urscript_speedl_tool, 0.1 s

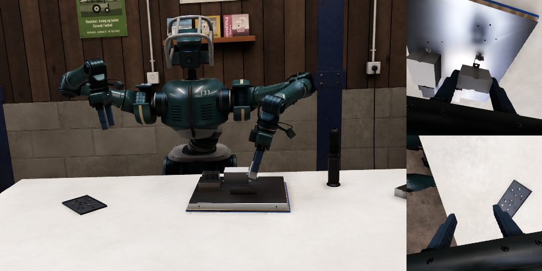R -361 269 1498, 14 99 -2, -9 -1 -100, 66. L 151 400 1323, -30 96 3, -12 -1 -99, 53. Base. Camera 1279, -1 21 98, 100 5 0

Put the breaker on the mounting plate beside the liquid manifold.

speedl(in_tool([-0.049, -0.017, -0.016, -0.04, -0.28, -0.03]), a=5) # right
rq_move(101) # right
speedl(in_tool([0.172, 0.018, 0.026, 0.04, 0.81, 0.02]), a=5) # left
rq_move(160) # left
set_base([0.000, 0.000, 0.00])
